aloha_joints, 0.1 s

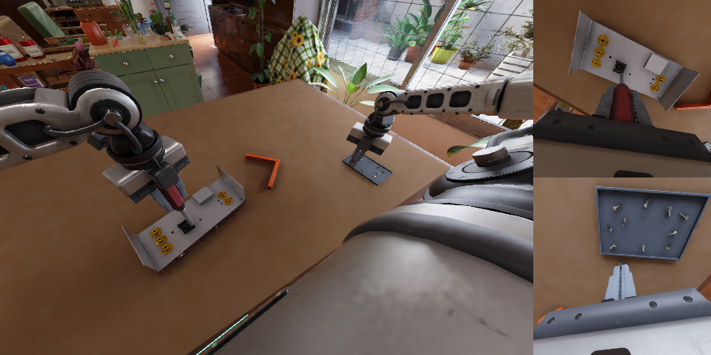R joints 33 96 -61 91 -76 61 60, 310 -538 43, 3 12 -99, -94 -34 -8, 2. L joints 92 18 -91 102 -88 90 109, 385 9 166, 0 1 -100, 41 -91 -1, 28. Torso joints 373. Base. Head -33 50. Camera 104 -42 482, 54 -35 -76, -55 -84 0
[1.606, 0.305, -1.585, 1.786, -1.538, 1.568, 1.901, 0.26, 0.579, 1.676, -1.069, 1.580, -1.335, 1.063, 1.053, 0.01, 0.373, 0.000, 0.000, 0.000, -0.578, 0.872]

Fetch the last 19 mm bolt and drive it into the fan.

[1.597, 0.309, -1.591, 1.789, -1.550, 1.556, 1.900, 0.00, 0.597, 1.661, -1.065, 1.641, -1.200, 1.061, 0.729, 0.00, 0.373, 0.000, 0.000, 0.000, -0.575, 0.870]
